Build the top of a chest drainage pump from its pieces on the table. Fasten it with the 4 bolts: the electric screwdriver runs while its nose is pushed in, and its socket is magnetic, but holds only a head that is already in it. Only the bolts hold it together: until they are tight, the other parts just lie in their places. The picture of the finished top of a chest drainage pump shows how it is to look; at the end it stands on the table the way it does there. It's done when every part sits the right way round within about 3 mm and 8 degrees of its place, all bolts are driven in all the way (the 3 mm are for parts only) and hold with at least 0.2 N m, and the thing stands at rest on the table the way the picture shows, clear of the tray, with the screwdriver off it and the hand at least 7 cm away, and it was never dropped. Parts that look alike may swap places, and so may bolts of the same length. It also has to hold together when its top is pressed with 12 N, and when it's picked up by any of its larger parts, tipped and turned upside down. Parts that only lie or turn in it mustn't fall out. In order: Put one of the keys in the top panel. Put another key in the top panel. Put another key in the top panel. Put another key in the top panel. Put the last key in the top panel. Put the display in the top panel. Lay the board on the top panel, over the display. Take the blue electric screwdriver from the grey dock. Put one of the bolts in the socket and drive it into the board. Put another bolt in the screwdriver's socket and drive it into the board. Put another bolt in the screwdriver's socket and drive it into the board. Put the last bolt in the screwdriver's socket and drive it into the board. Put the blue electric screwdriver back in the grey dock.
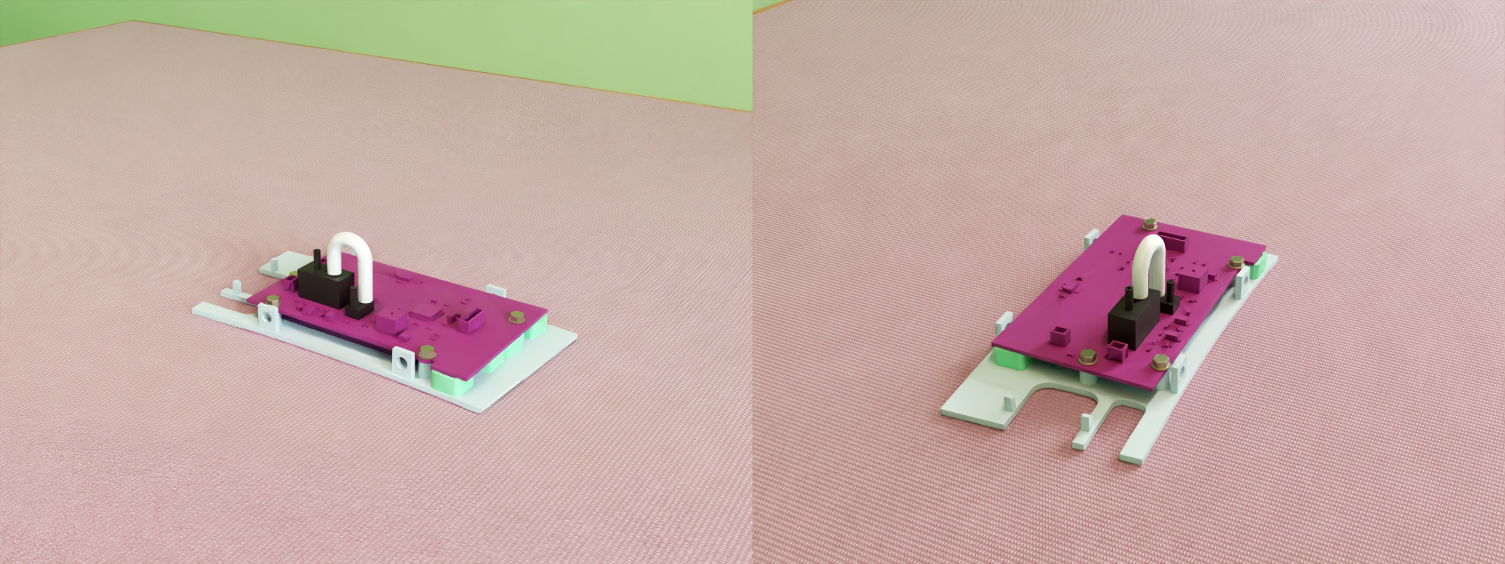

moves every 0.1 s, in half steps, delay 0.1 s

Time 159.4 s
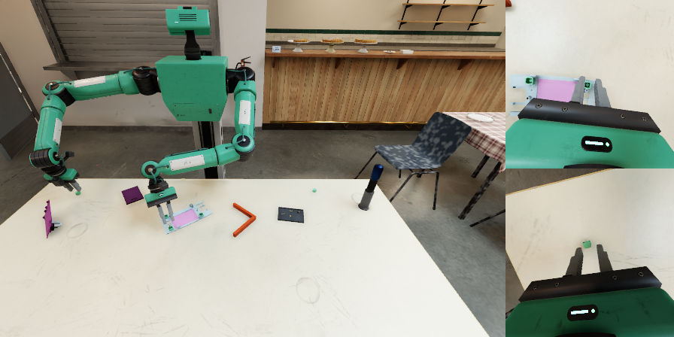C534 R292679464499597526600500501028e271584531 L420674410526586456414500449019e492621469

hold
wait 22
R500500502500498500500
R498506502500496500500
R498512502500492500500
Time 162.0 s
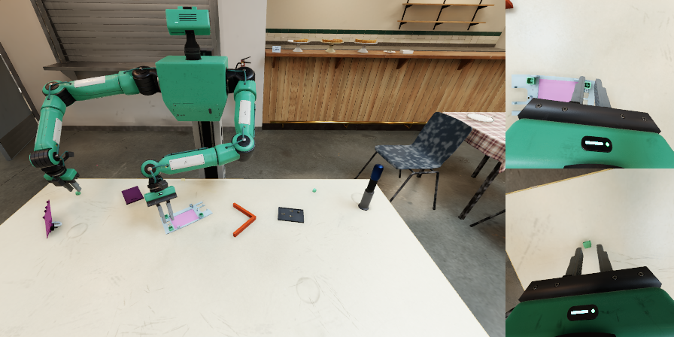C534 R292679464499597526600500502028e271584531 L420673410527586456414500449019e492620469

R496520502500488500500
R494526505500488500500
R496524504500492500500
R500518504500496500500e504502485
